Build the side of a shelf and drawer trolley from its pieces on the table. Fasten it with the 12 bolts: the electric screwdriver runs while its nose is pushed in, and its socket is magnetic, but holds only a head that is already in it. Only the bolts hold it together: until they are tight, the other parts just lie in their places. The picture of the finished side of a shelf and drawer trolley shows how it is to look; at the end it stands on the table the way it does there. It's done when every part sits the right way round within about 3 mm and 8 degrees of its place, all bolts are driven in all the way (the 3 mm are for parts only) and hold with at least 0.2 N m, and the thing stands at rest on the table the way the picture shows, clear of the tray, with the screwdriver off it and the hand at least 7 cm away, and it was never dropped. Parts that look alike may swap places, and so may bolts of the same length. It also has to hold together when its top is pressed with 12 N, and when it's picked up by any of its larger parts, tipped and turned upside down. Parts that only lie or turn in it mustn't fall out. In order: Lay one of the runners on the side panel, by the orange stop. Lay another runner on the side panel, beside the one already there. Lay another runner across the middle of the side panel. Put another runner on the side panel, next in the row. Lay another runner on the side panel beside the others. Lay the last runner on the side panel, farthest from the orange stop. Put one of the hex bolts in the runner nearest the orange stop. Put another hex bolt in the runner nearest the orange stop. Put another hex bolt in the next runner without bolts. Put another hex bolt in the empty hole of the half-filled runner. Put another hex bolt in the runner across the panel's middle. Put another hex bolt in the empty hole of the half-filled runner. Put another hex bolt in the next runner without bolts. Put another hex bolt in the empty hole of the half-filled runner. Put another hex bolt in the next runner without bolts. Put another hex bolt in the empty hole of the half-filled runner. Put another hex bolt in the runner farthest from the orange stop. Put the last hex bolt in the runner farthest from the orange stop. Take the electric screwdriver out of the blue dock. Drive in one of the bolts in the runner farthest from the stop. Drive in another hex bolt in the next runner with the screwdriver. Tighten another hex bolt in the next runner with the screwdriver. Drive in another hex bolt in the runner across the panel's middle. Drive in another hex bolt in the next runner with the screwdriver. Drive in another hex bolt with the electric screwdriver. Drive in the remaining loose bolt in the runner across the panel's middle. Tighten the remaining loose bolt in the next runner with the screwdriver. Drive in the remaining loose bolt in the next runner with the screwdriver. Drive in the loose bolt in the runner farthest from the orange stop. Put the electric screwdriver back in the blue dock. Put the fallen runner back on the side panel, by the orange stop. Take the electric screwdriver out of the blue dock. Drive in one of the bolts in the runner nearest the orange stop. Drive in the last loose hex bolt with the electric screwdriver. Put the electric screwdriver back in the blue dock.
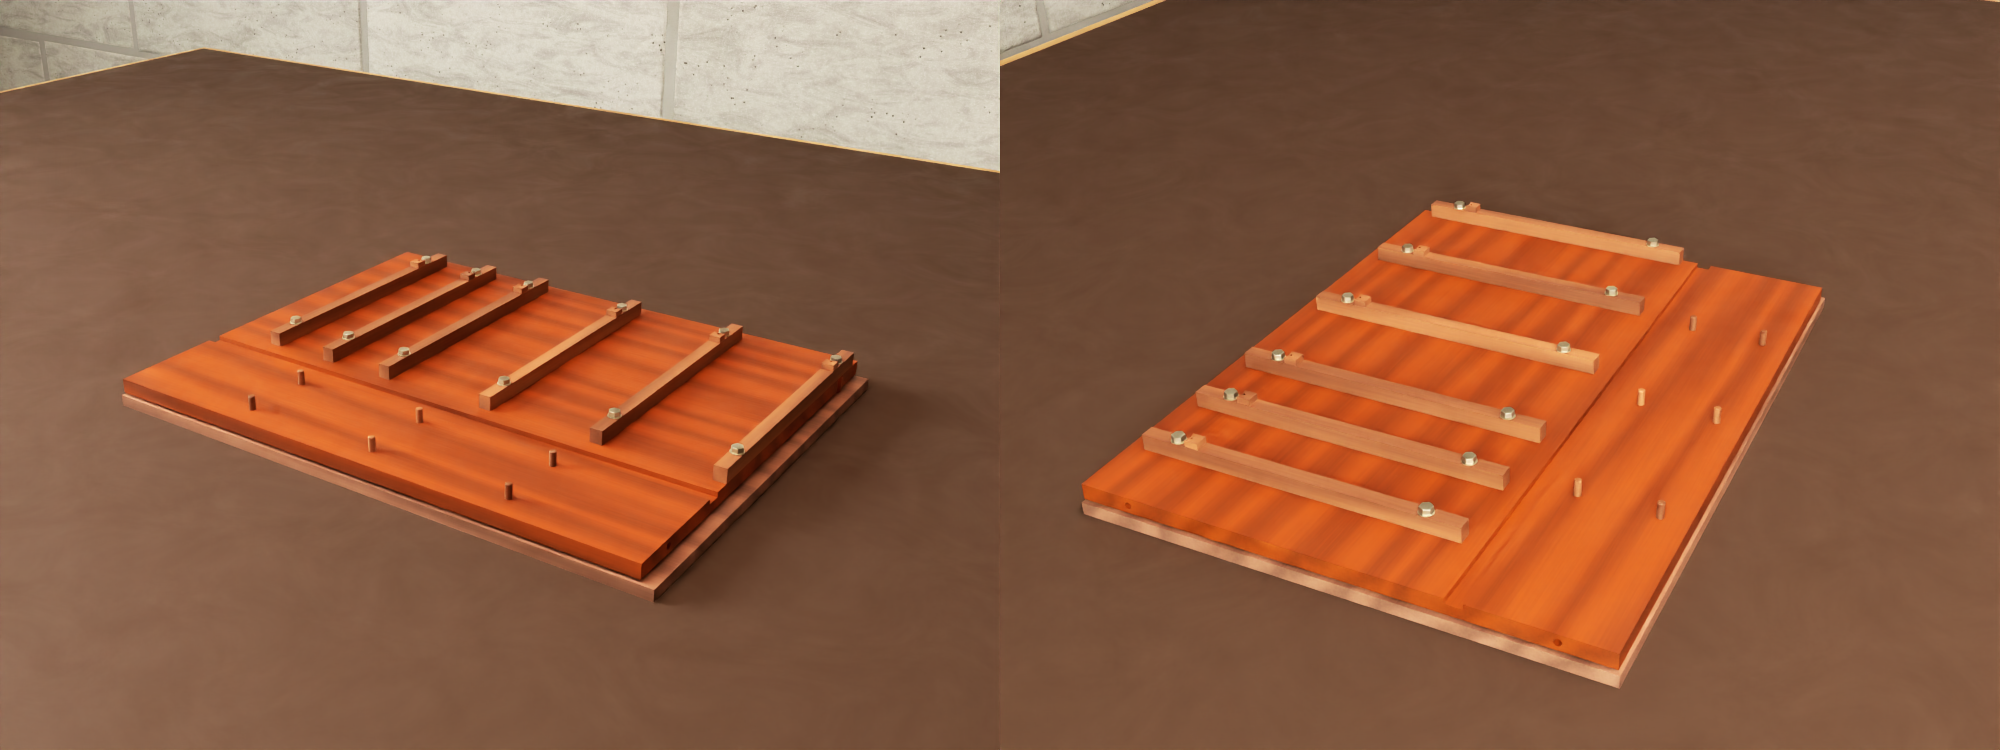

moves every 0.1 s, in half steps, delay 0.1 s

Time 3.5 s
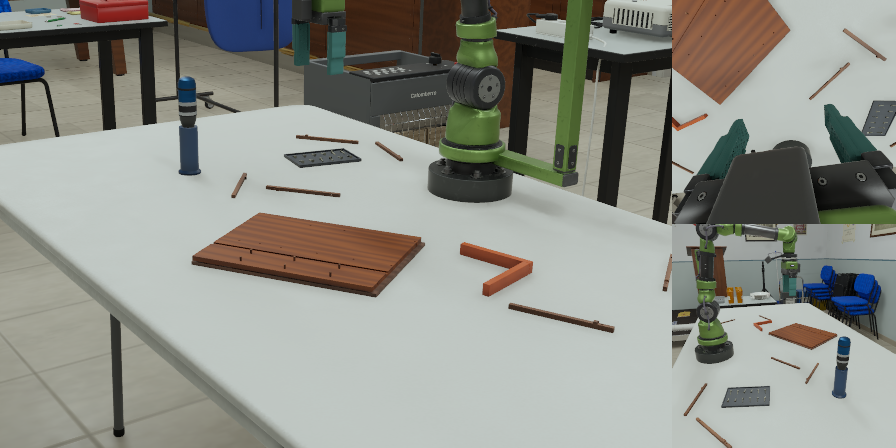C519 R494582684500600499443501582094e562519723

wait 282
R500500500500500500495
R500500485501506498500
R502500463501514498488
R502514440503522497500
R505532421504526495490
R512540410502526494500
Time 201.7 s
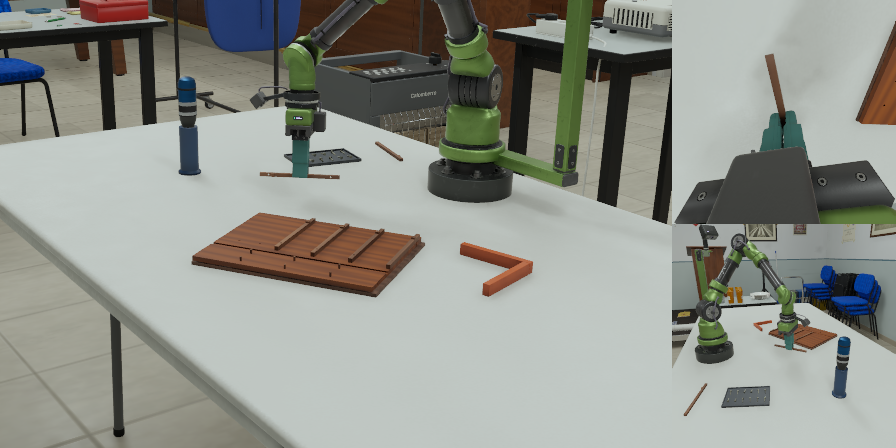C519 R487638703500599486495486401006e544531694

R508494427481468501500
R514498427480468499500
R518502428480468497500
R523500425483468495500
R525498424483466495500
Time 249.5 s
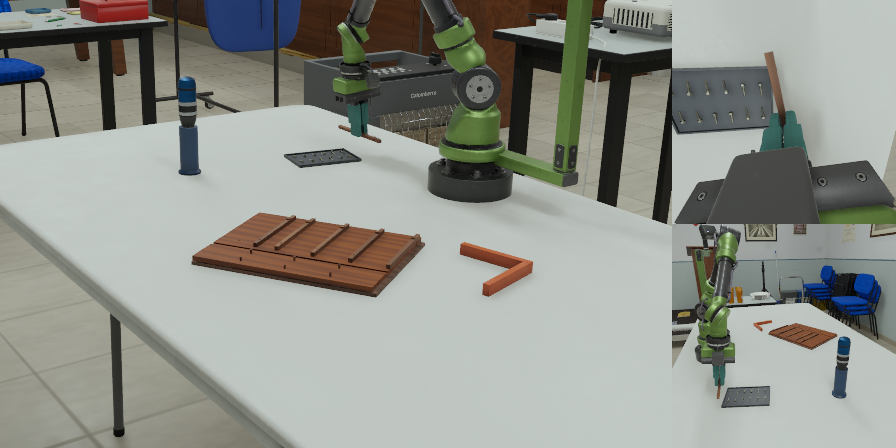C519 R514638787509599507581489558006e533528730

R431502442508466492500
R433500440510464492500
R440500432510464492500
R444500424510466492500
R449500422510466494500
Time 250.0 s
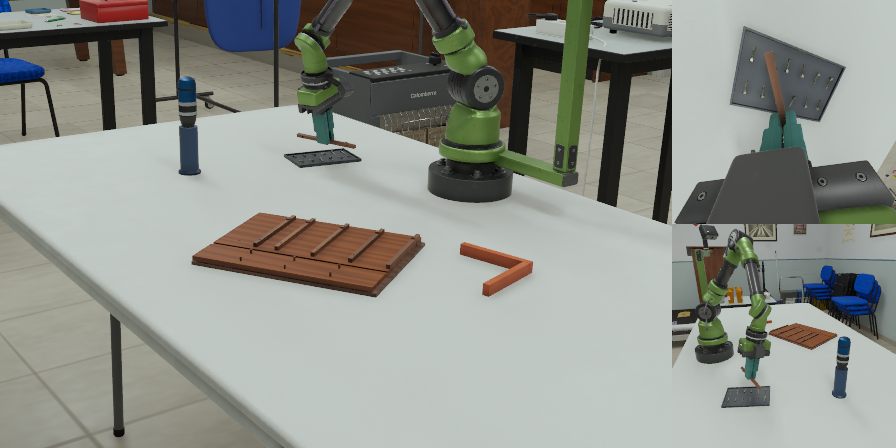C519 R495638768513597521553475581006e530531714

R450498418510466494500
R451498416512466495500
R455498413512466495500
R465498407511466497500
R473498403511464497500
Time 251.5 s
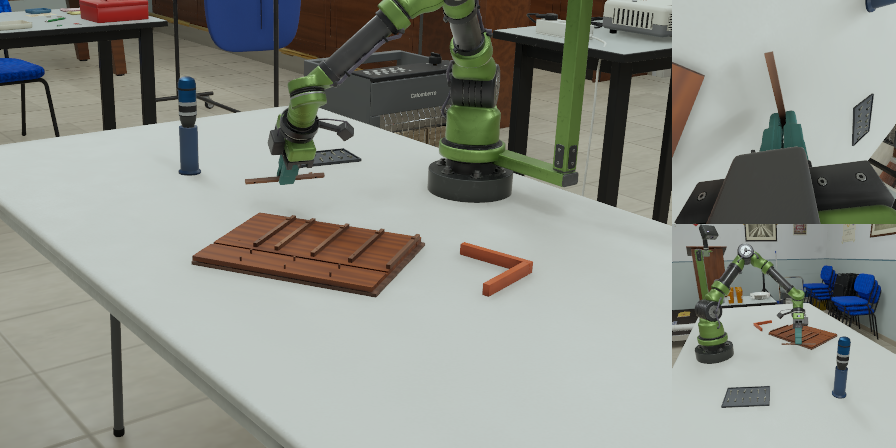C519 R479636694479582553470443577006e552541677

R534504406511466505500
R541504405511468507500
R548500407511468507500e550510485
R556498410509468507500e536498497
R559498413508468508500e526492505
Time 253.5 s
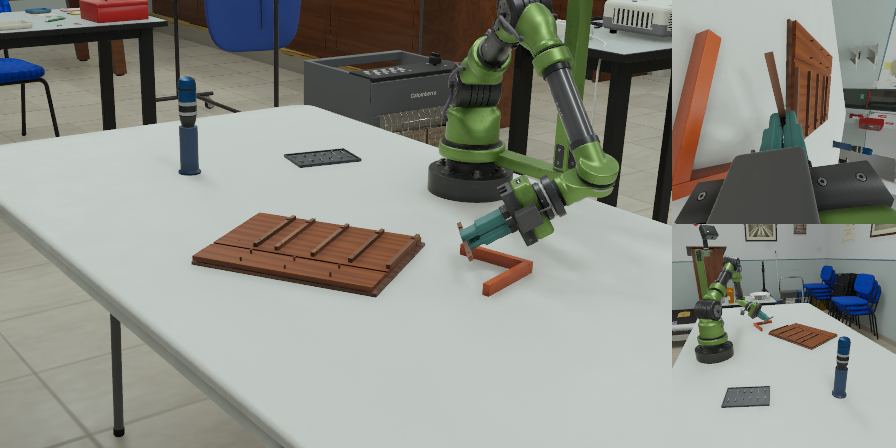C519 R558638617413549498451413498006e581553664

R522506496499494502500e505510495
R505502497
hold
hold
hold
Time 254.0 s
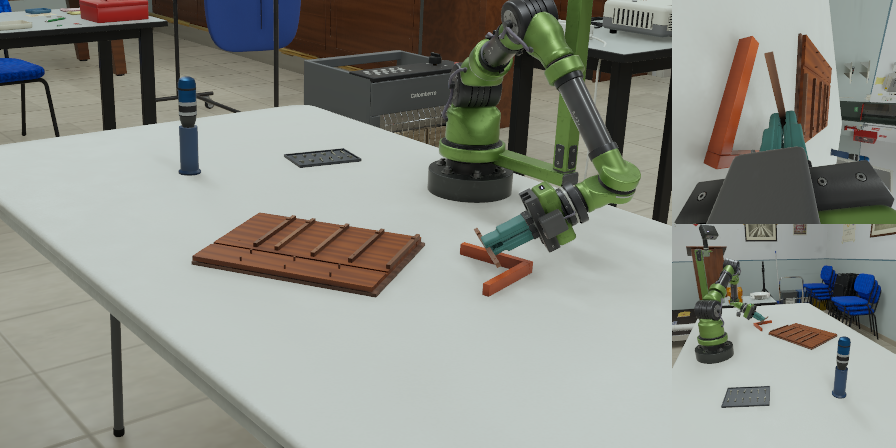C519 R562639616412548494453412497006e582555663

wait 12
R500508500
R499520498e489520487
R497524497e482526483
R499520498
R500512500e492512492
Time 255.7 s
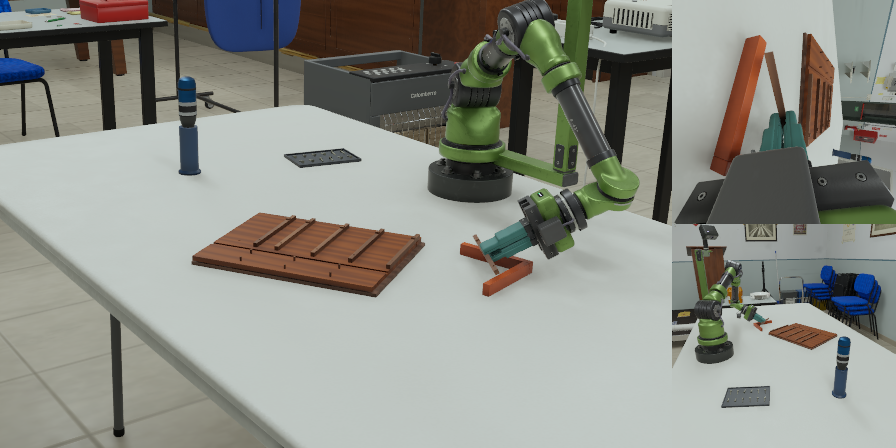C519 R561643616412548494453412497006e580558661

R500506500
hold
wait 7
R500500500500500500514
R500500500500500500509
hold
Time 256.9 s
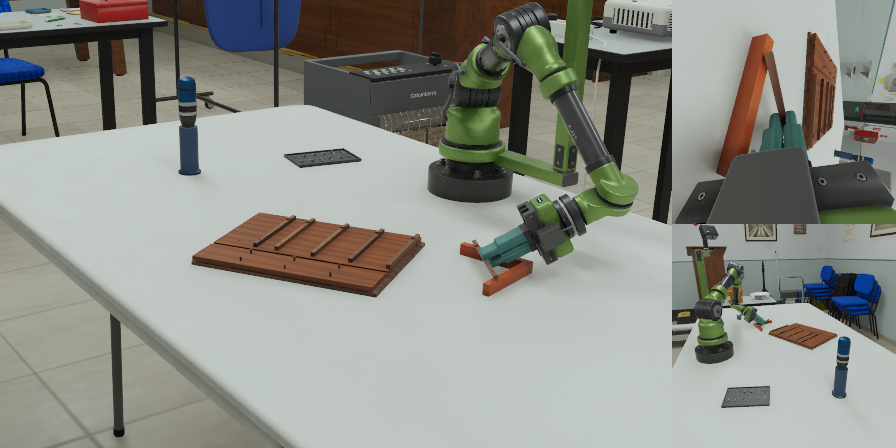C519 R561644616412548494453412497006e578559660

hold
hold
hold
R500500500501500498500
R502500501501500488500e470494502
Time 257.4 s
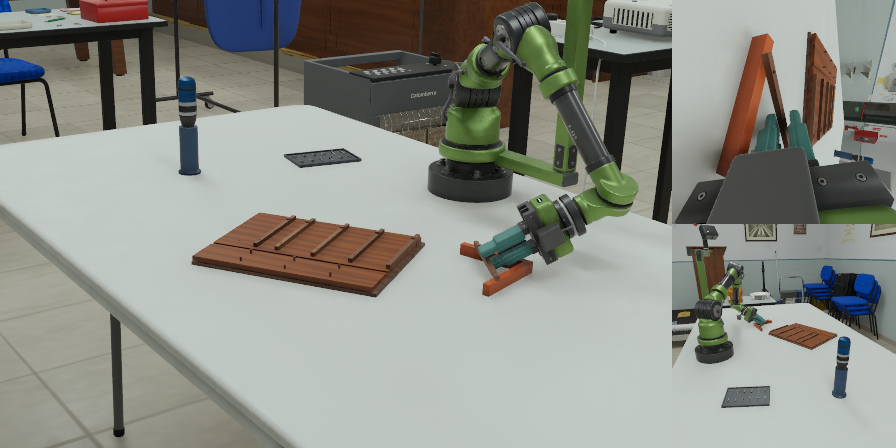C519 R561644616412548494452412497015e578559660

R502500501502500478500
R501502498502500469500e441480511
R502502499503500466505
R502500499503500466500
R502500499503500466500
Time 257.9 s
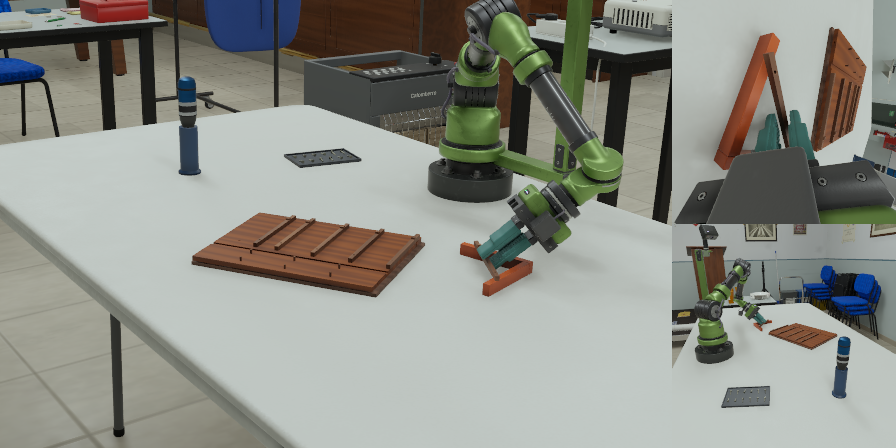C519 R562645616427568495432426495015e566555662

R500500500501500465500
R499500502501500465503
R502500501503500466500e438494522
R502500501504500464500
R500500500504500464500
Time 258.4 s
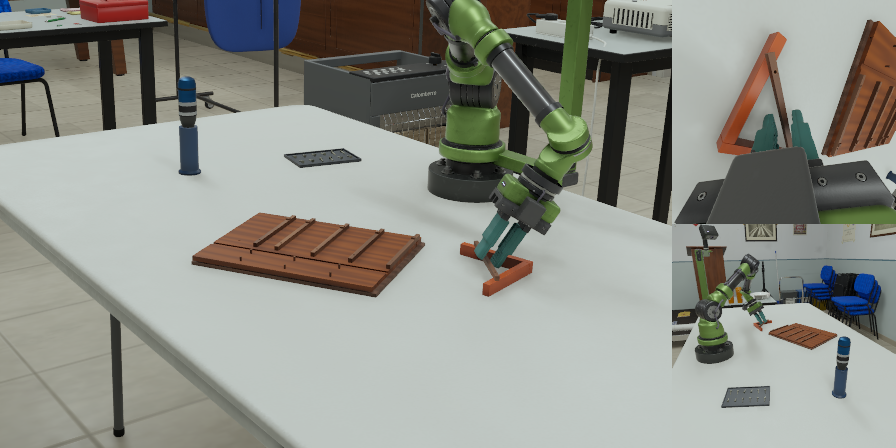C519 R563645616456590497411456493018e547551669

R498500499503500466500
R498502499501500465500
R500502500501500465500
R502502501503500468500
R500500500502500469504
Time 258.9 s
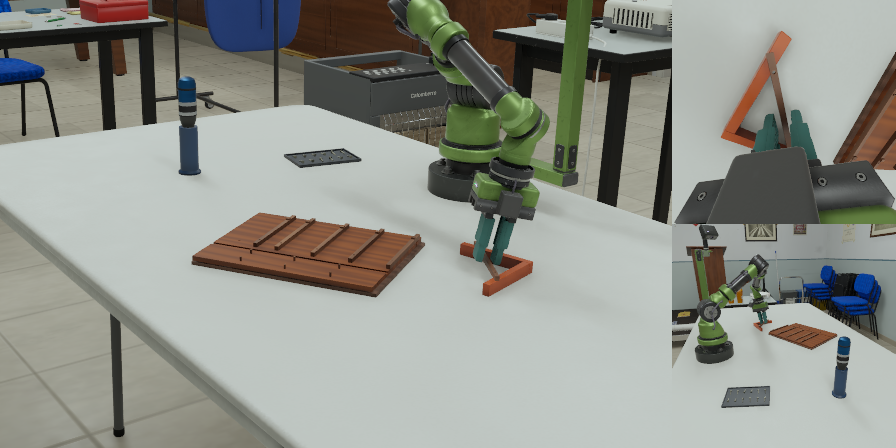C519 R563645616484599499402484492018e535552674

R500500500503500476500
R500502500501500482500
hold
R499500502
R501500502500500500497
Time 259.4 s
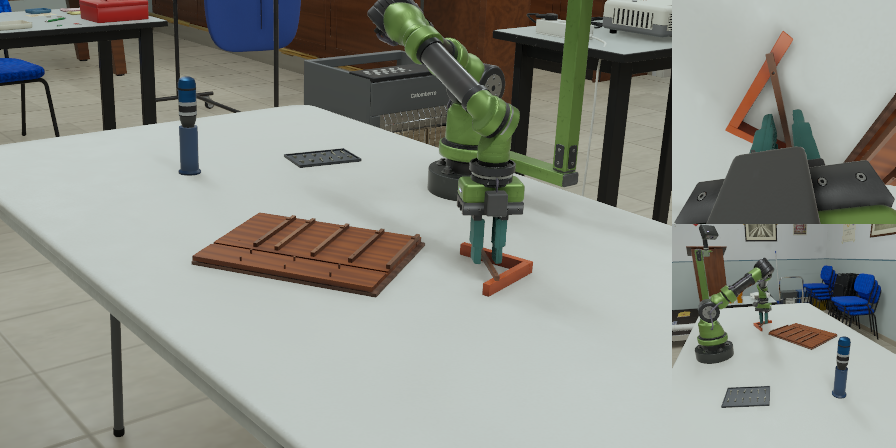C519 R563645616501600500400501492022e527556678

R500500500
hold
hold
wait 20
R500500500500500500481
hold
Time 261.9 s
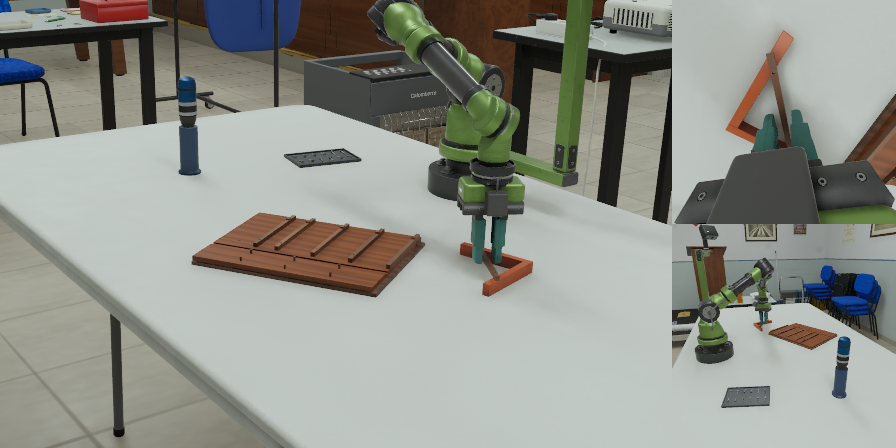C519 R563645616501600500400501492019e527556678

hold
hold
hold
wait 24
R496492501
R481468501500502500500e494490515
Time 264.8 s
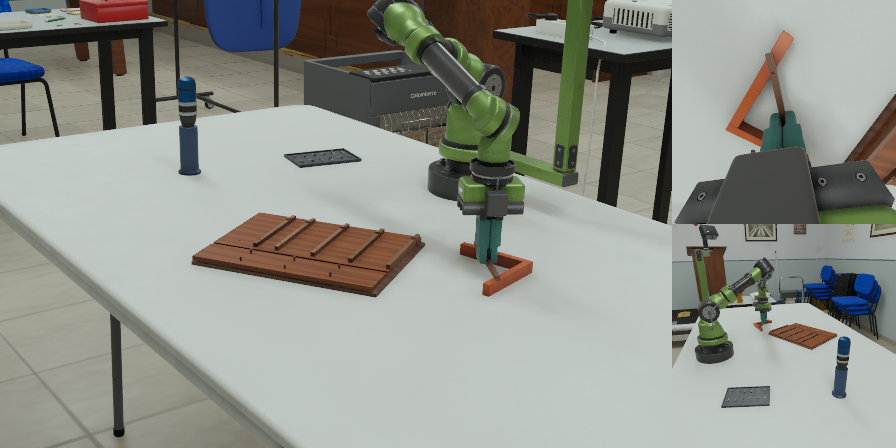C519 R563645616501600500400501492005e527556678

R461452500500506500500
R432466498500510500500
R409486498502512501500
R399496503502512501500
R398498509500514500500e466506532
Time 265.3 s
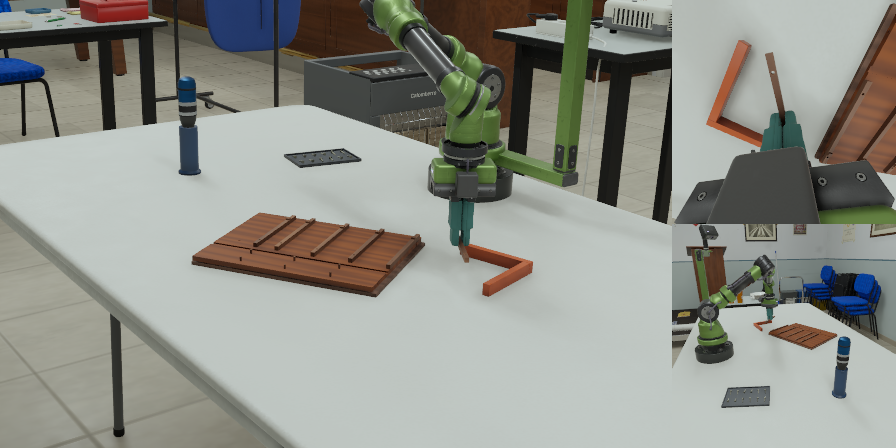C519 R549637616501600500400501499005e523553684

R401498512498514499500
R406500518499512502500
R406500526499512502500
R404498532500514500500
R403498536500514500500e472506540
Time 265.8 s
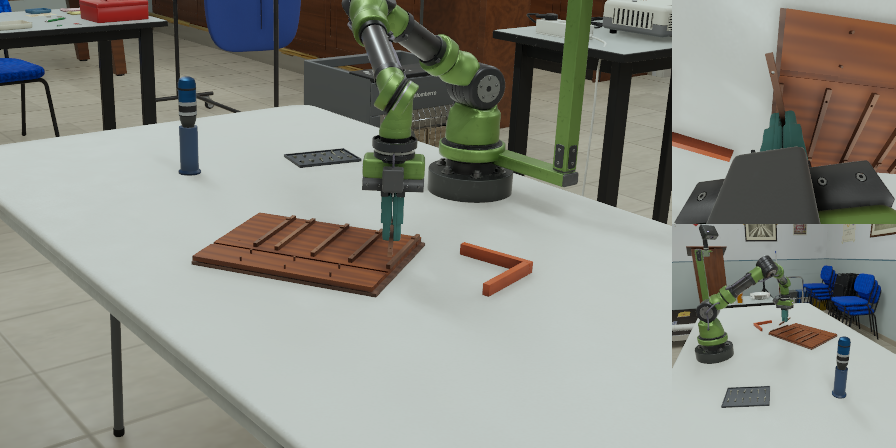C519 R519637621501600500401501512005e514554696

R404498540502512501500
R409500543500512500500
R415500545500512500500
R416502548499512502500e481506538
R415502551499512502500
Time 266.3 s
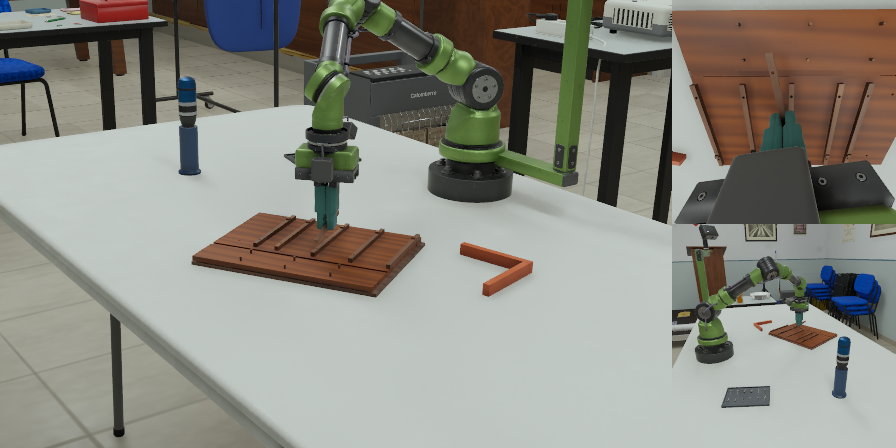C519 R497636631501600500403501523005e510555704

R414502557500512500500
R418502558502512501500
R425500560502512501500
R436500559500512500500e487508538
R449504550500508500500
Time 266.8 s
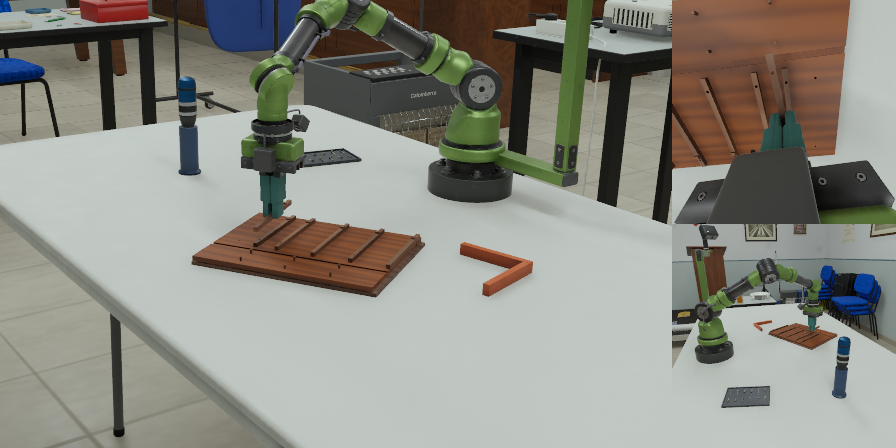C519 R474637646501600500406501534005e506556714

R467508537500506500500
R485506519
R494502507
R500500500
hold
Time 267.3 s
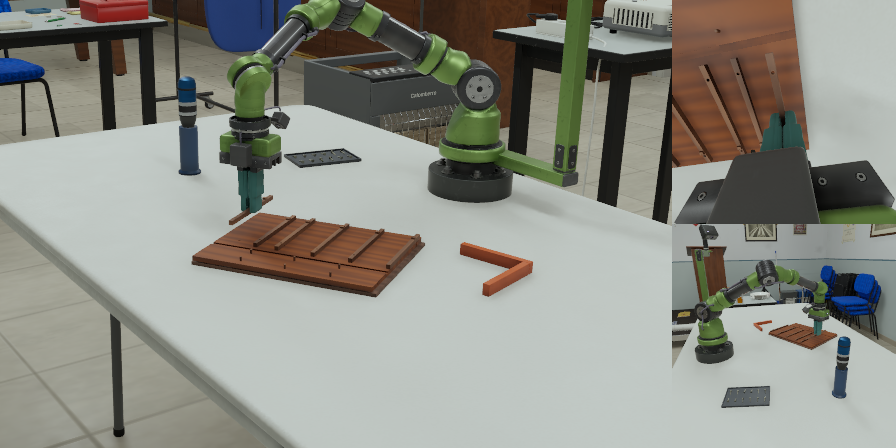C519 R466638654501600499408501539005e504558719

hold
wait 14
R500502500
R502516499
R507534496
R507536496
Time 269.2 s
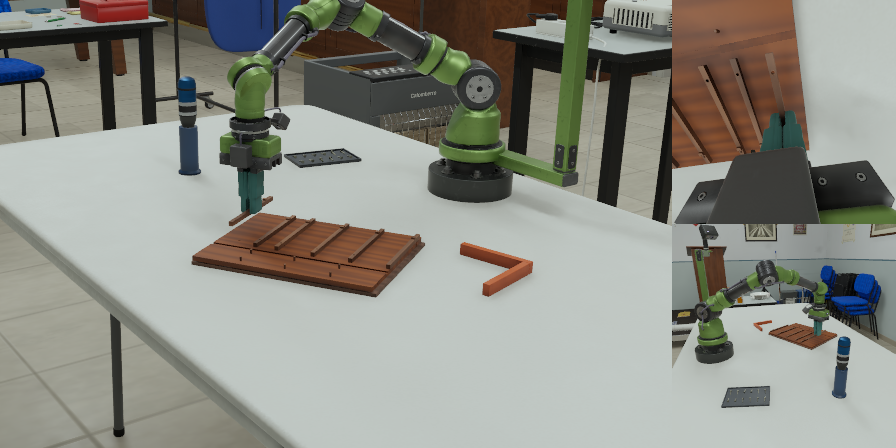C519 R467639654501600500408501539005e504558719

R506528500
R502514501
R500504500
hold
hold
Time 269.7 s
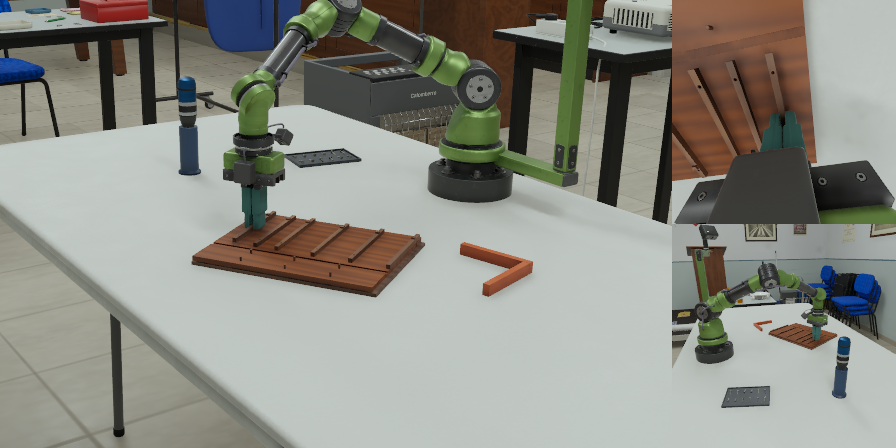C519 R468645654501600500408501539005e502560718

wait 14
R501504502502500501500
R503506503
R502506501
hold
hold
hold
hold
hold
hold
hold
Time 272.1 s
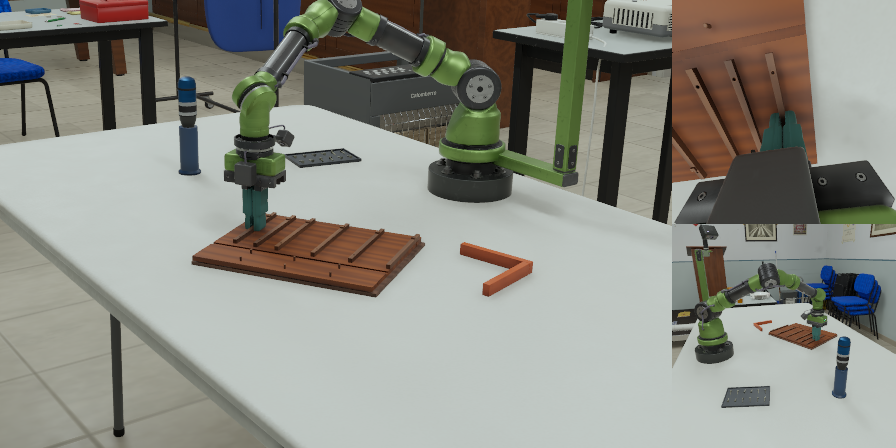C519 R468646654500600500408500539005e503560718

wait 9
R501502502500500500514
R501502502500500500510
hold
R500502500
hold
hold
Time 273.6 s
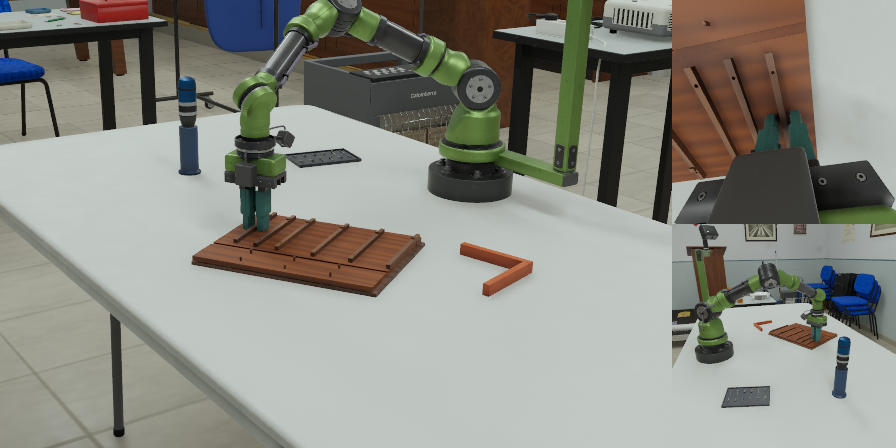C519 R468646654500600500408500539015e502560718

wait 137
R500496500
R500486500
R494472507500504500500
R486458521498510501500e508480525
R479460540495520503500
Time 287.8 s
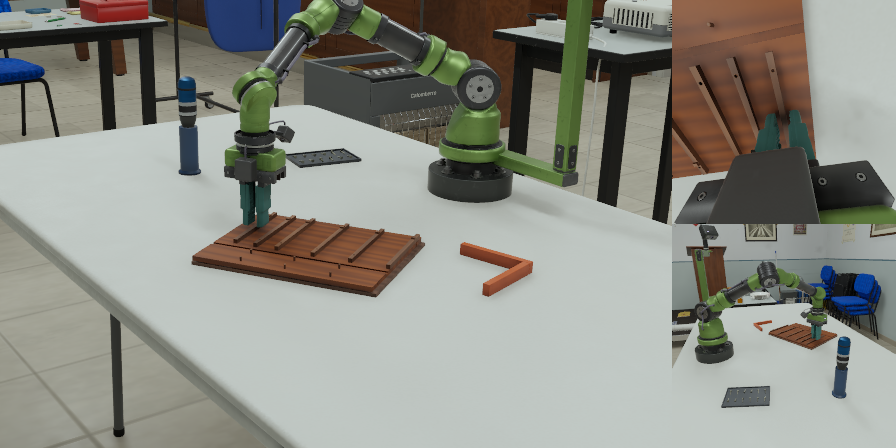C519 R467642655500600500409500541015e504557720

R471478554493528504500
R468494564490534506500
R472500571490536508500
R477500575490534508500e517484567
R479500575492534508500
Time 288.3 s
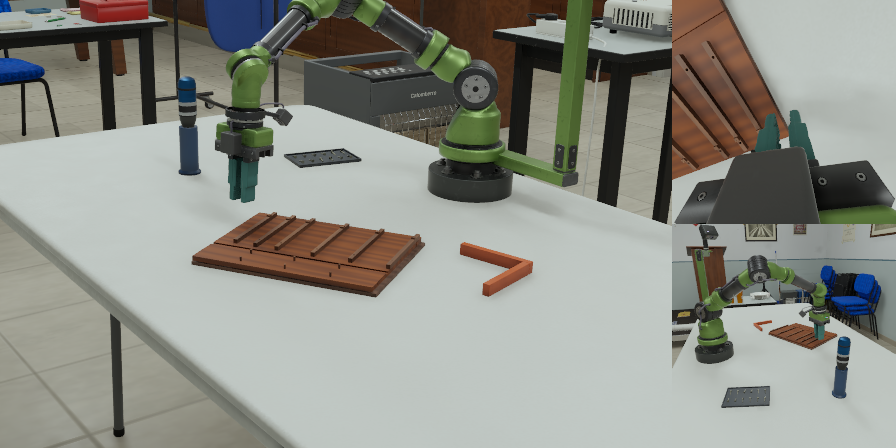C519 R460638672493599493424500565015e507552737

R481500576492534508500
R481498576493536509500e534468536
R486498575493536509500e541458517
R491496572493534509500e544454506
R495496571495534509500e544456500
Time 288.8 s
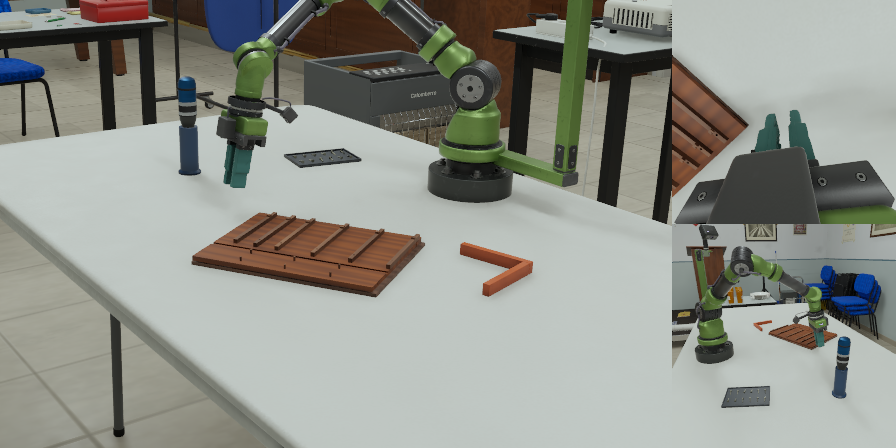C519 R455637692482598489449500586015e517543745

R495498569495534511500e541458493
R495500571497536512500e539462486
R496502574497536512500e536468483
R500502575497534512500e533470478
R504500576499534510500e532472476
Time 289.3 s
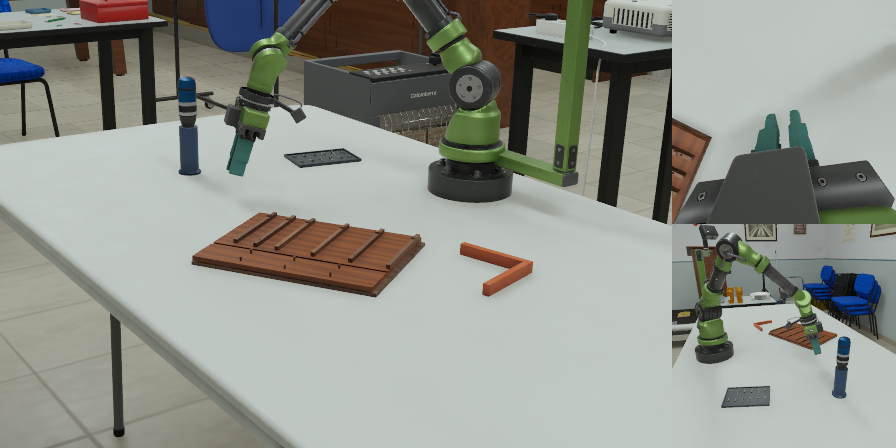C519 R453637710470595493477500597015e526535743

R509498573499534510500e528476473
R509500573499536512500
R511500574501536513500
R514500570503534511500
R516498569503534511500
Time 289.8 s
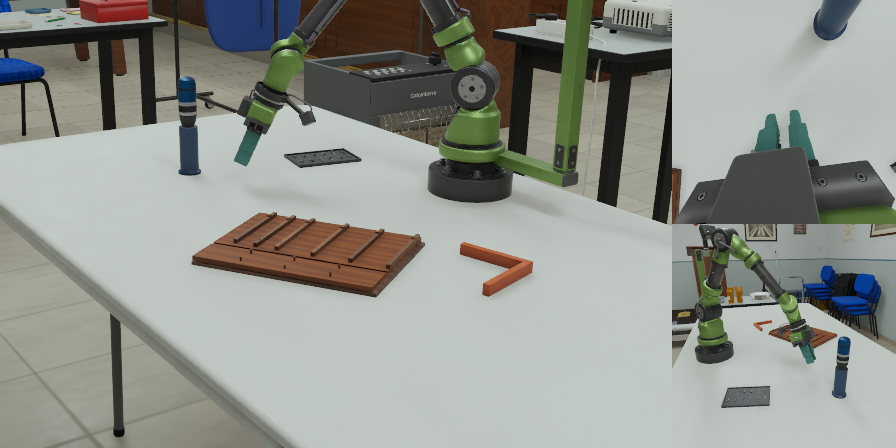C519 R456637732458591505514501599015e534528735

R516498569503536511500
R519500567504536509500
R524500565504536509500
R528498566506536510500
R528498564508536510500
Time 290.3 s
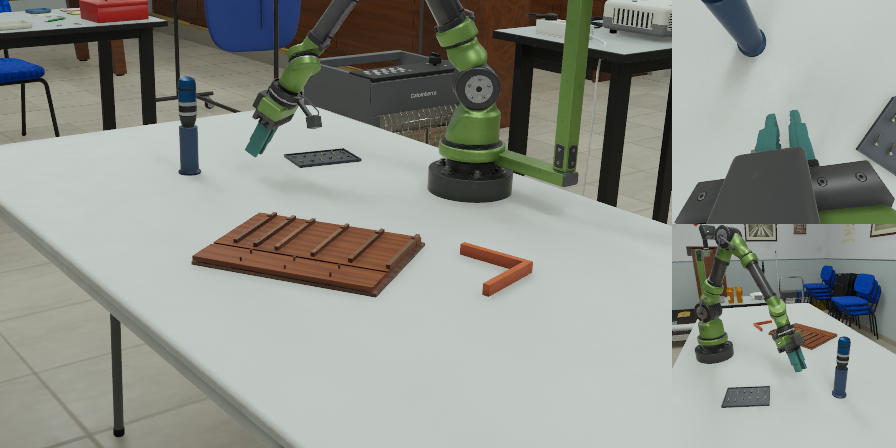C519 R460637749454586521542501591015e535527727

R528500564508536510500
R528498564508536510500
R530498564508536508500
R533498561508536508500
R536500558511536507500
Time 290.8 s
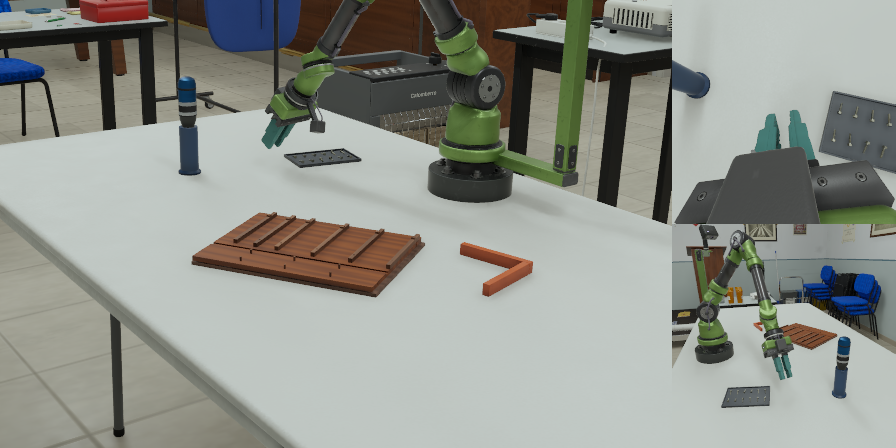C519 R469637768458580543572501569015e531533707

R541500553511534507500
R543502549511534507500
R543506547509534505500
R537516539509530505500
R527528528507522504500
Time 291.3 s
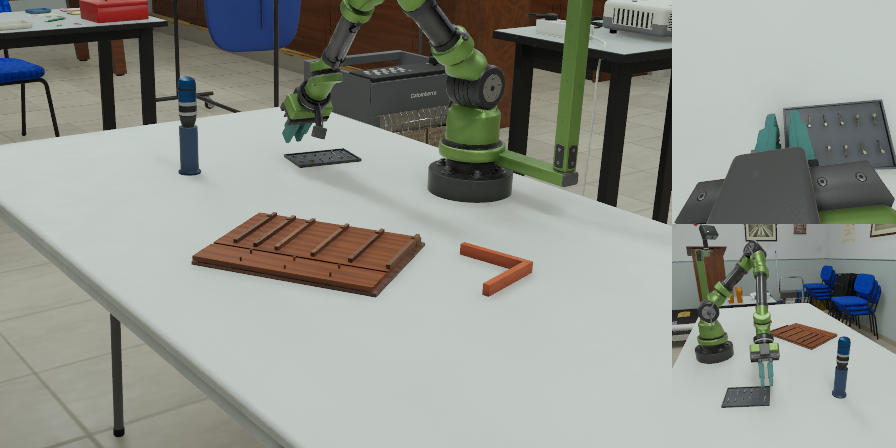C519 R479637781468573560589501545015e526540698

R519528515504514501500
R509514507
hold
hold
R500502500
hold
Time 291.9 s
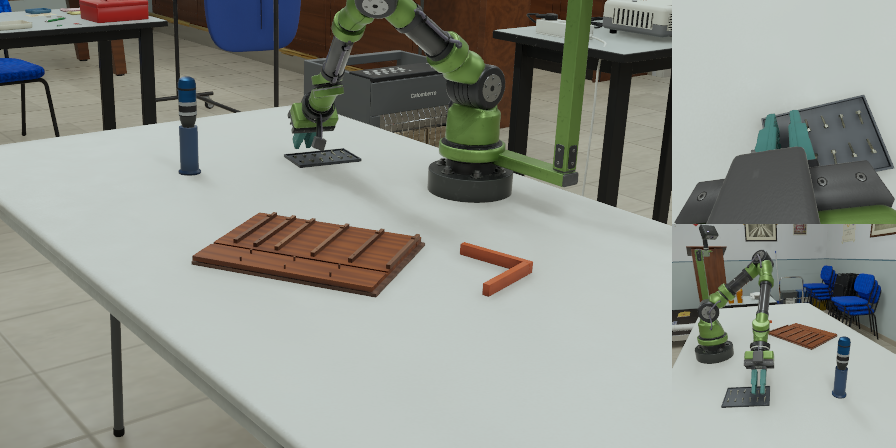C519 R484642785475571566594501535015e520548694

R500500500
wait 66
R500500500500500500503
R502508501500502500500
R506520500501506498496
R508522500501506498500
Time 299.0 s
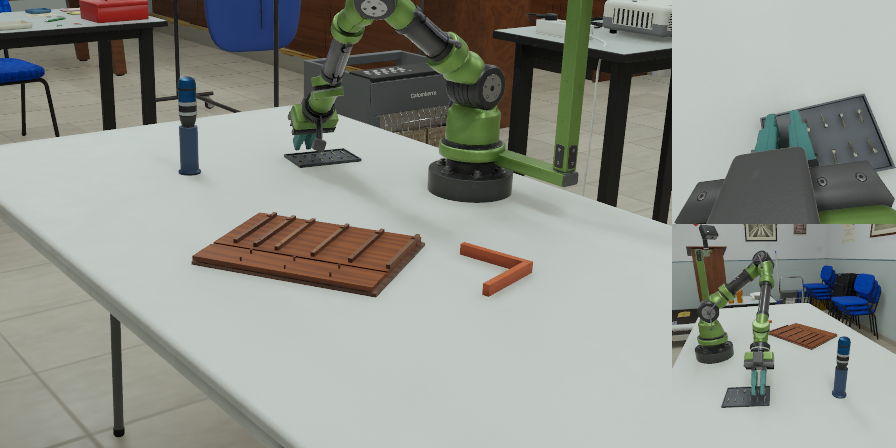C519 R484643785476571566594501534015e519549694

R506516500500506500500
R504508499
hold
hold
R500500500
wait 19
R500502500
R500504500
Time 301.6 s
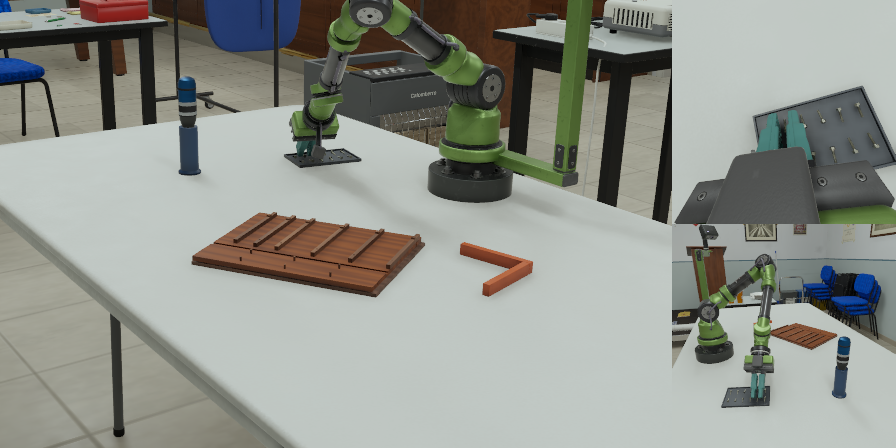C519 R485646785478571567595501531011e517552692

R500504500
hold
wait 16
R500500500500500500488
hold
hold
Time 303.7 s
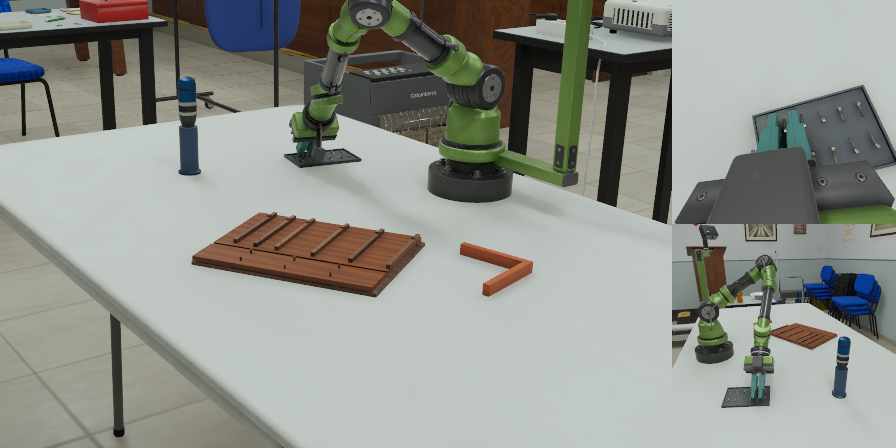C519 R485647785478571567595500531011e517553692

hold
hold
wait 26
R495478495498500499500
R488446484496498499500
R473440462491494495500
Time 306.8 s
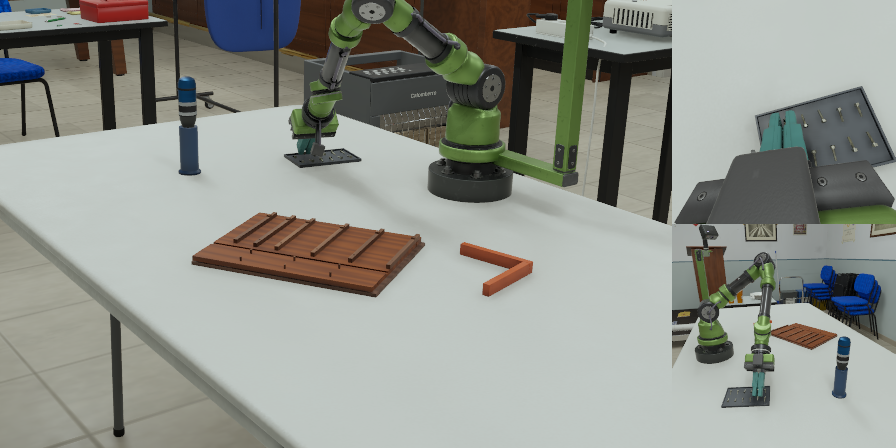C519 R484643784478572566595501531006e518550693

R457452436483490493500
R446468417479486492500e556430567
R442482409478486490500
R444490408478486490500
R451496406478484490500
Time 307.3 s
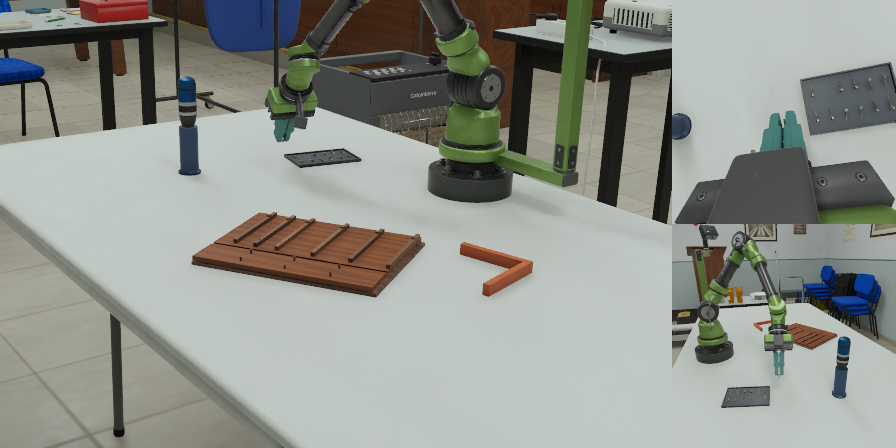C519 R472633764478583551591500541006e533531707

R461498402478484490500
R468500396476486489500
R473500395478486488500
R479498397478486488500
R486500394479486486500
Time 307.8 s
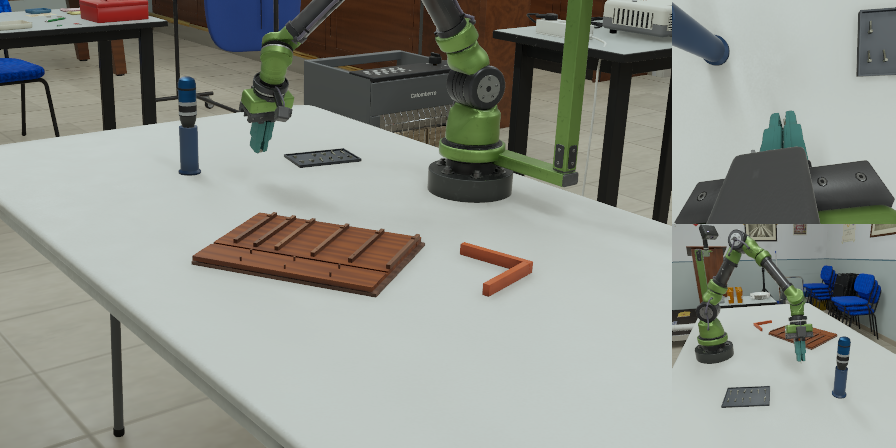C519 R462633733482594528584500555006e533530712

R492500394481486486500
R497502391481486486500
R501504390481486486500
R505502391481486485500
R511502393481486485500
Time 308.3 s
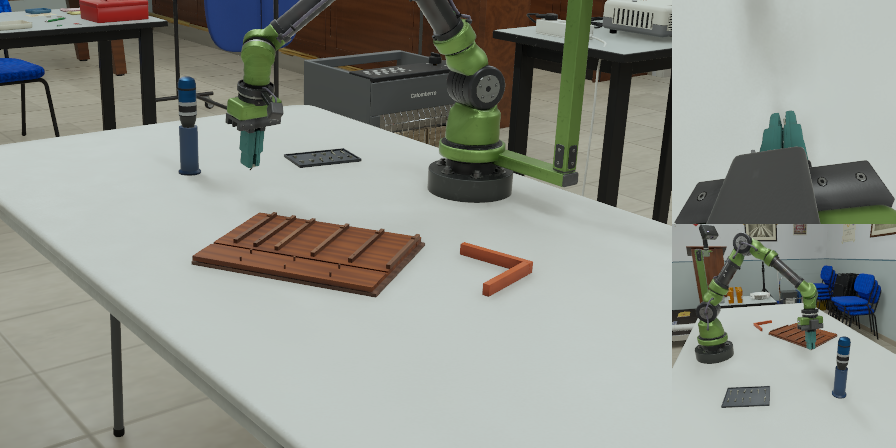C519 R461633706492599511577500564006e531532710

R519502393481486485500
R525502393483486485500
R530502392484486483500
R534502393484486483500
R538500399484488483500
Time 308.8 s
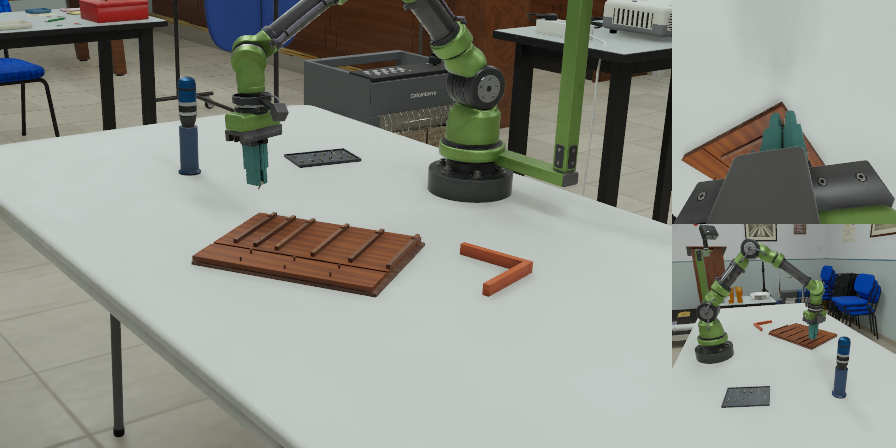C519 R469634674508599493566500575006e526537704

R545502405484488483500
R551502406486486484500
R557502408486486482500
R559500413486486482500
R561498415486488482500
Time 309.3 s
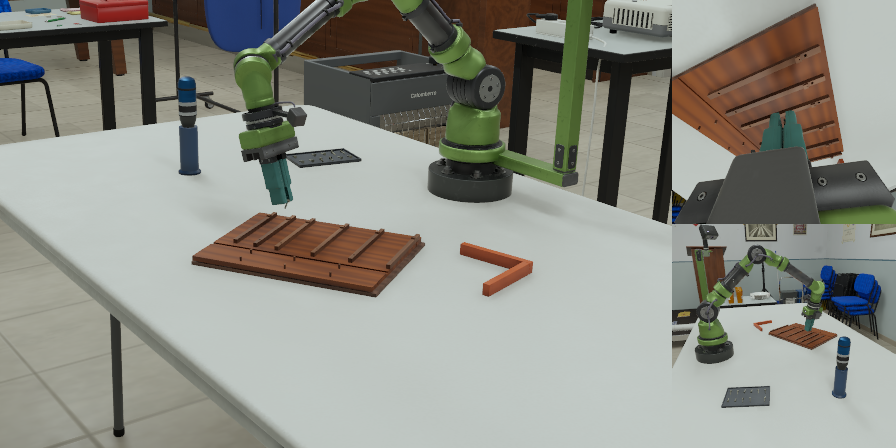C519 R483634648526595483556500583006e524542698

R565500421488488482500
R571500424489488480500
R575504425489488480500
R579504424488488482500
R581508433490488483500
